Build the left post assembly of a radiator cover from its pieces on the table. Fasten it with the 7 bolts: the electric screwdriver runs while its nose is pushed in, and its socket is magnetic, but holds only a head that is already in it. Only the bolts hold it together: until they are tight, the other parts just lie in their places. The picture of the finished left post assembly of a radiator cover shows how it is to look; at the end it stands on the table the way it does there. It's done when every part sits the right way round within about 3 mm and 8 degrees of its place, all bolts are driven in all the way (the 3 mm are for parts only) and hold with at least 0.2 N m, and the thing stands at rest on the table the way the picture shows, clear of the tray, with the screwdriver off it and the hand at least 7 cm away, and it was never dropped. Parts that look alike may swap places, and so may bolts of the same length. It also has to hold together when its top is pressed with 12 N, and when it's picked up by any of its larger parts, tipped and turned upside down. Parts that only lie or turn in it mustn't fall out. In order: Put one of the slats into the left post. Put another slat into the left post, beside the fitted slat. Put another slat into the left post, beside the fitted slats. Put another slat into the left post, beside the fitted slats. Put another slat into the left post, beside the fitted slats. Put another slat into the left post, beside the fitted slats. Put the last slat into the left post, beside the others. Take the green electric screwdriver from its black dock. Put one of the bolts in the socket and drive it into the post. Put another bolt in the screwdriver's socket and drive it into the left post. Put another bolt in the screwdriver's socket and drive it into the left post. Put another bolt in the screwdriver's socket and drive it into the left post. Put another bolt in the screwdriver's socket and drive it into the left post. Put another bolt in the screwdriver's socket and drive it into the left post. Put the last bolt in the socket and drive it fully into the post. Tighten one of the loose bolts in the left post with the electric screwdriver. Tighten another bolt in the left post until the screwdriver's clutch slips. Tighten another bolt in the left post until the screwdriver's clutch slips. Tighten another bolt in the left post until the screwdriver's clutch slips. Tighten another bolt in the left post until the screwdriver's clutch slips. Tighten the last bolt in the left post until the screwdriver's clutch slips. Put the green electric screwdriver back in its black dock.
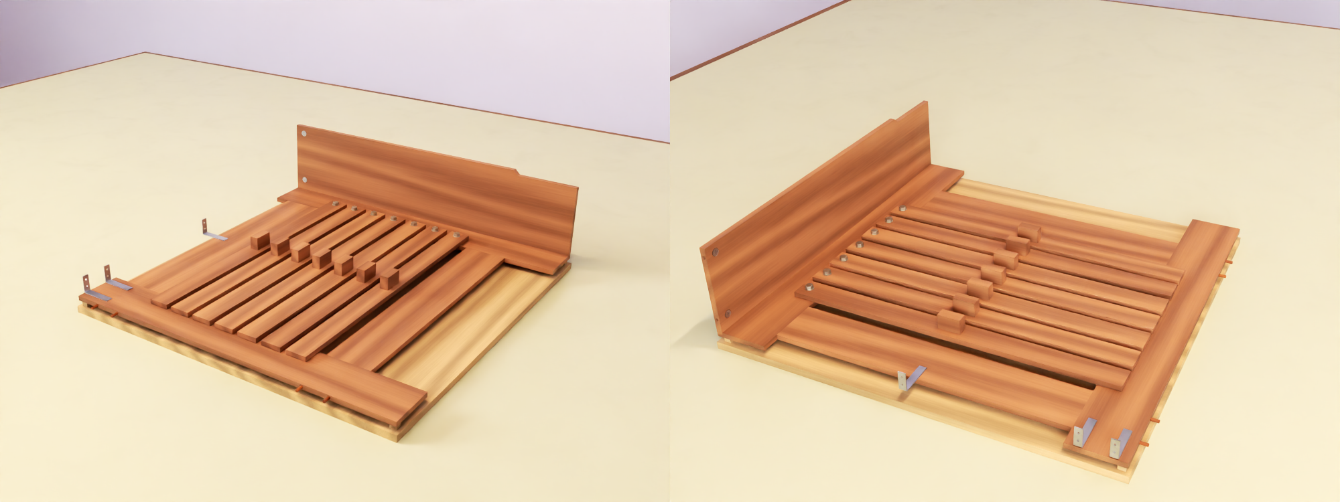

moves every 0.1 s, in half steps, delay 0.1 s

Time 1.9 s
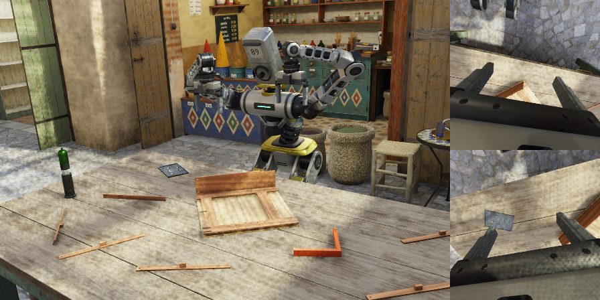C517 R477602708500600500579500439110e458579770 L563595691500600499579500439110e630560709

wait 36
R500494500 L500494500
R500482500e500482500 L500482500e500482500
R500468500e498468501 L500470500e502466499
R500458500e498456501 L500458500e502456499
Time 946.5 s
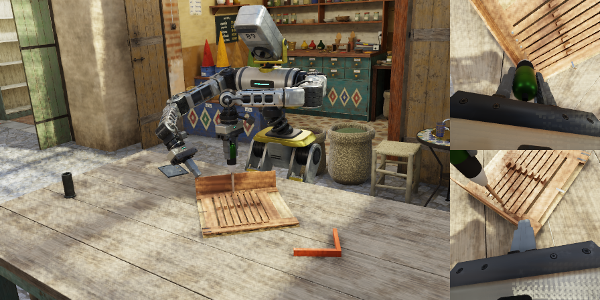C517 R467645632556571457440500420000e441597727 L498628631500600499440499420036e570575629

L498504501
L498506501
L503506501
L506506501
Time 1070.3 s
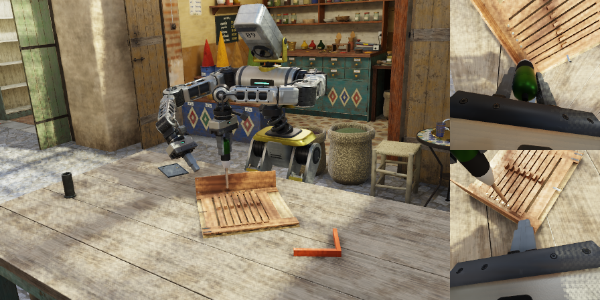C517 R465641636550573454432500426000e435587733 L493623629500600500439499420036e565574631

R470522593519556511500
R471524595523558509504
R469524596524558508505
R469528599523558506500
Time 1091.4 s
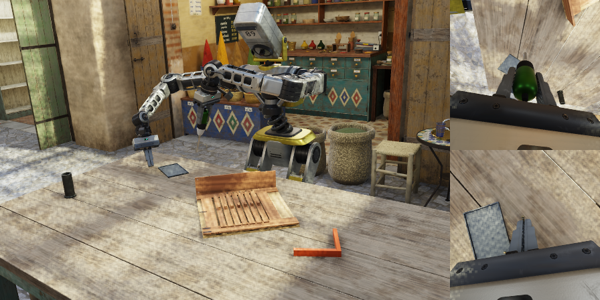C517 R412657704527584453412501452002e429582790 L469602671470593522440499420036e551569638

R573488539479450485500 L452498591516500521500
R562494534484456486500 L453510590515498519500
R543496527490468488500 L456522579514500517500
R527498520495480492500 L463538560510500515500
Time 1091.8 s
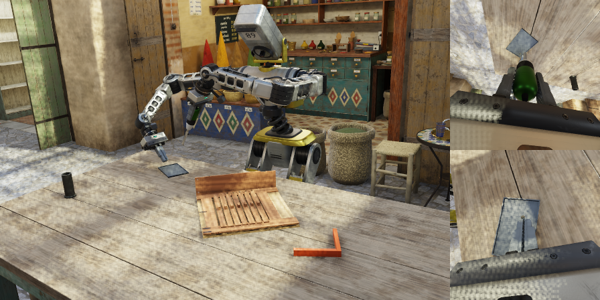C517 R426655711549574454432500426002e430582793 L459602688458586531440500420036e545573641

R514500510497490495500 L476552532505500508500
R504498502499496498500 L485558514
R500500500 L482554509
L478544514e484516515
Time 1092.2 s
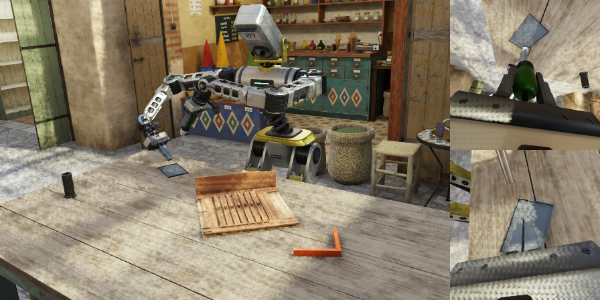C517 R430655714557570457440500420002e430583793 L453613697453581535440500420036e541581644

L479534516
L485524514
L493510507
R500498500
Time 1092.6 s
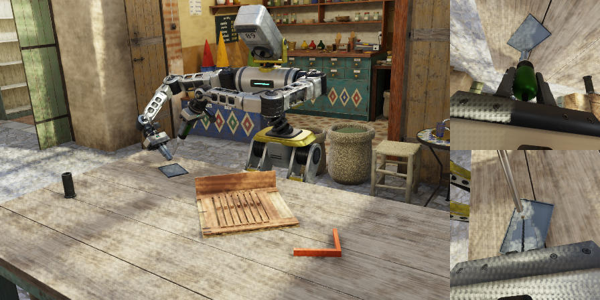C517 R430655714557570457440500420002e430583793 L448621701453581535440499420036e538584648

hold
hold
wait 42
L500500500
L500502500
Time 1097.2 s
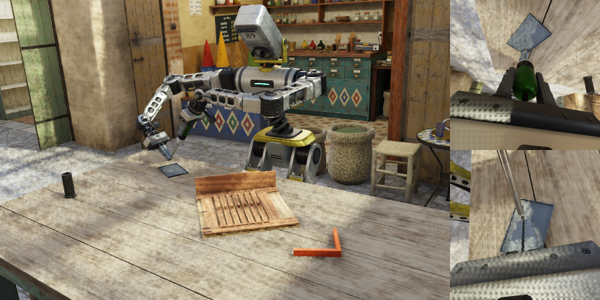C517 R429655714557570457440500420002e430583793 L448621701453581535440499420036e537584648

L499504498
L497504499
L497506502
L496504505
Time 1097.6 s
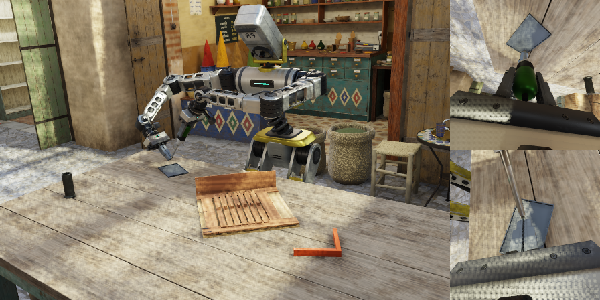C517 R429655714557570457440500420002e430583793 L448622701453581535440499420036e537585648

L497502502
L497502502
L498504501
L497502502
